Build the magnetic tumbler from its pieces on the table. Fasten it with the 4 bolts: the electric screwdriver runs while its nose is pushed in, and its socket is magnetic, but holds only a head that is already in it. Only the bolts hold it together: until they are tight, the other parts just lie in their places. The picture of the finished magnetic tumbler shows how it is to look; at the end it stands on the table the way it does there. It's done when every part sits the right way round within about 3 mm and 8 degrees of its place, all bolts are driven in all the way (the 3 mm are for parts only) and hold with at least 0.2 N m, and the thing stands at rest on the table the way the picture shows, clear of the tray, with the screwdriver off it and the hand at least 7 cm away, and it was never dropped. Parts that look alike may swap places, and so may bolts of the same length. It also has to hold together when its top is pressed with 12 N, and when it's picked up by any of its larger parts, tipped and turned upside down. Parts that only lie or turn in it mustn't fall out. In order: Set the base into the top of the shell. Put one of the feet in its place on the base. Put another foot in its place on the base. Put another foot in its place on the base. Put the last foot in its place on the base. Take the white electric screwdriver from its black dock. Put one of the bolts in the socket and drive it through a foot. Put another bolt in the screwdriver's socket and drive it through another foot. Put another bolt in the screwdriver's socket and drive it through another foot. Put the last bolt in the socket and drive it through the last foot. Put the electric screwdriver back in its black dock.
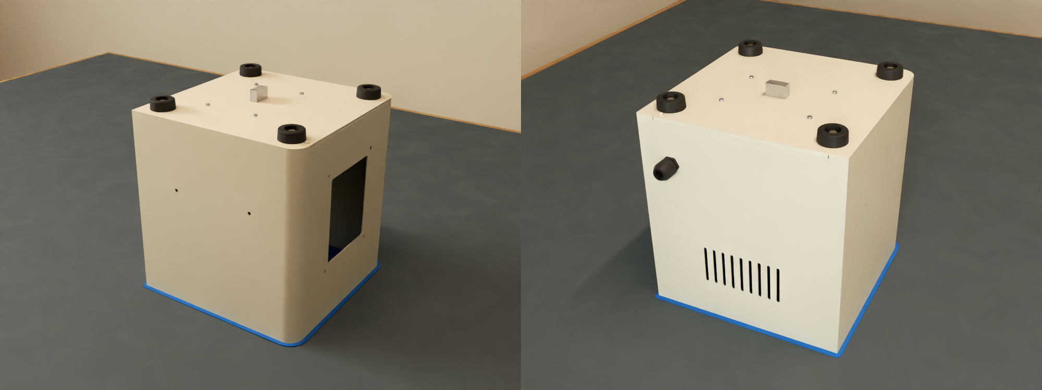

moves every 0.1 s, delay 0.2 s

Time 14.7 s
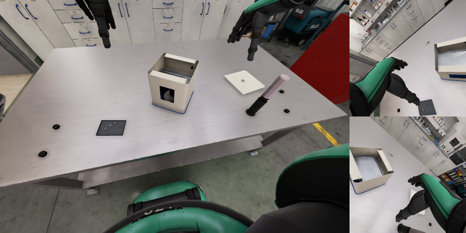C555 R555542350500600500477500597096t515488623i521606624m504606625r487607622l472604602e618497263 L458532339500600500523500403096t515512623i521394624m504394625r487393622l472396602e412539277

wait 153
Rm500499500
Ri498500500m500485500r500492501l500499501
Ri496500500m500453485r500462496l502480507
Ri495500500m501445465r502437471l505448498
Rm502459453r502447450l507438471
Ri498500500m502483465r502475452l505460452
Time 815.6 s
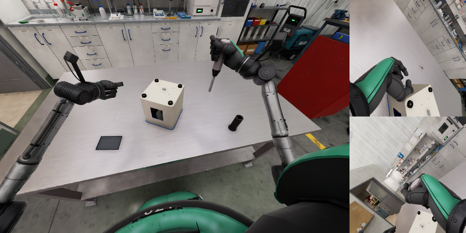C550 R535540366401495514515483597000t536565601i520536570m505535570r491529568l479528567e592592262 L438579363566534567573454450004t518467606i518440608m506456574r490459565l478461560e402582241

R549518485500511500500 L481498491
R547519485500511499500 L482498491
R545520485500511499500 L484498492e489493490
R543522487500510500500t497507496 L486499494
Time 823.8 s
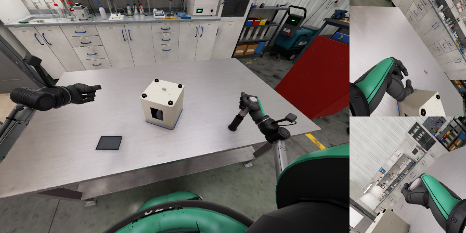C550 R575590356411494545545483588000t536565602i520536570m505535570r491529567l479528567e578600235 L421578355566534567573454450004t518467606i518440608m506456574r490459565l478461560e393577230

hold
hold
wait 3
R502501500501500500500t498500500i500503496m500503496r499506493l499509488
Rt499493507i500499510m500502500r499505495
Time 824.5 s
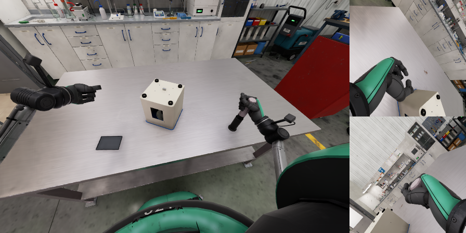C550 R575591356411495545545483588000t536565602i520536570m505535570r491529568l479528567e578600235 L421578355567534567573454450004t518467606i518440608m506456574r490459565l478461560e393577230

Rt495474520i501507537m500507523r499502506l500503496 L500500500
Rt488449523i502538553m499535548r498520539l499506517
Rt486442515i503565542m499556549r497549552l495531538
Rt487452503i502553518m499561529r498571541l493567533
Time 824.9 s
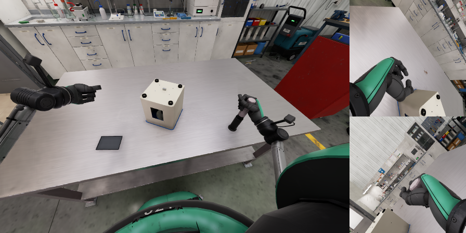C550 R576591356411494545546483587012t529528625i522558620m505552610r490538595l478532579e577601235 L421578355567534567573454450004t518467606i518440608m506456574r490459565l478461560e393577230

Rt489472496i498530499m500533507r499556514l493566514
Rt493486496i498512496m500517499r500528499l498536498
Rt496493498m500508499r500510497l502512495
Rl501505497
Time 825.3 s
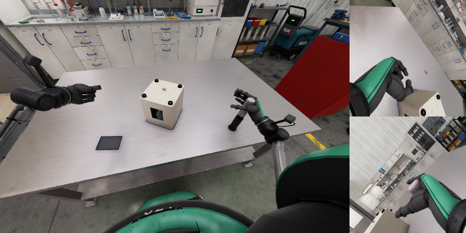C550 R576591356411494545545482587096t516490623i521601626m504602626r488604622l471599605e577601235 L421578355566534567573454450004t518467606i518440608m506456574r490459565l478461560e393577230

Rl500505497
R501500499r500501500l500502499
R504500497
R510501494
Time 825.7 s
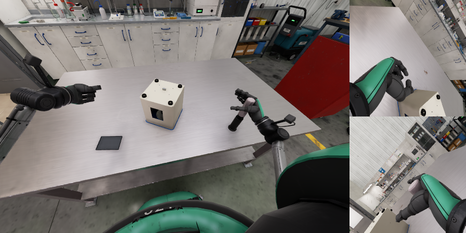C550 R576591356411494545545482588096t515488623i520601626m504606625r488607621l472604602e577601235 L421578355566534567573454450004t518467606i518440608m506456574r490459565l478461560e393577230

R516501492l500501500
R522501489
R526501487
R528497485
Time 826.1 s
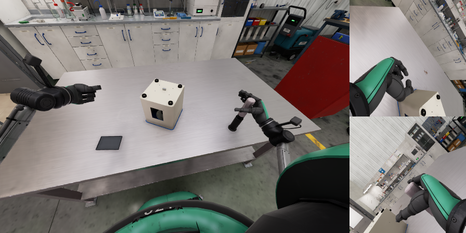C550 R584592352411494545545482587096t515488623i520601626m504606625r488607621l472603603e579600234 L421578355567534567573454450004t518467606i518440608m506456574r490459565l478461560e393577230

R529491485
R528487486e517493493
R526487487
R520489489
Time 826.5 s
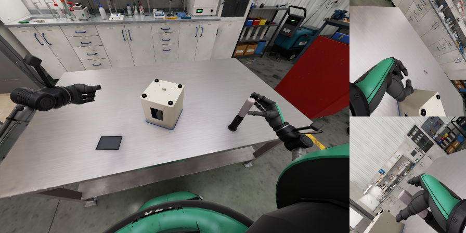C550 R596588346411494545545482587096t515488623i520601626m504606625r488607621l472603603e585597232 L421578355567534567573454450004t518467606i518440608m506456574r490459565l478461560e393577230

R512492492
R506496496
R502498499
hold
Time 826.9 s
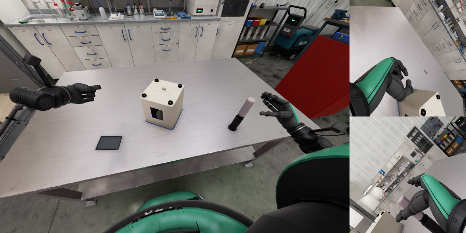C550 R601585343411494545545482587096t515488623i520601626m504606625r488607621l472603603e588596230 L421578355566534567573454450004t518467606i518440608m506456574r490459565l478461560e393577230

hold
hold
hold
hold
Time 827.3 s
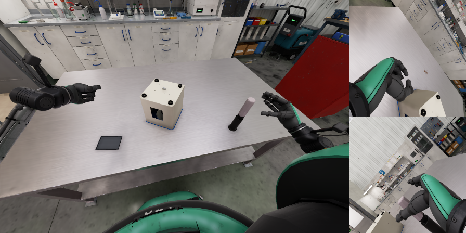C550 R601585343411494545545482588096t515488623i520601626m504606625r488607621l472603603e588596230 L421578355566534567573454450004t518467606i518440608m506456574r490459565l478461560e393577230

hold
hold
hold
hold
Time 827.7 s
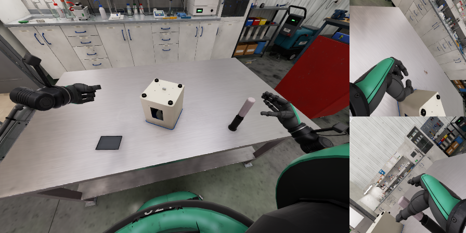C550 R601585343411494545545482588096t515488623i520601626m504606625r488607621l472603603e588596230 L421578355566534567573454450004t518467606i518440608m506456574r490459565l478461560e393577230

done
